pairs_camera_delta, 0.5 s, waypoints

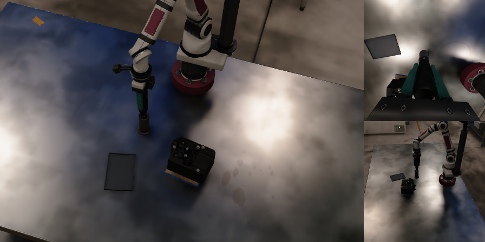R -136 -64 1805, -3 60 80, 29 -76 59, 32. Camera 1568, 5 -60 -80

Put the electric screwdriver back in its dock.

position x=+0 y=+2 z=+2 rotation rx=-0.1 ry=-0.2 rz=-0.2 grip=-31
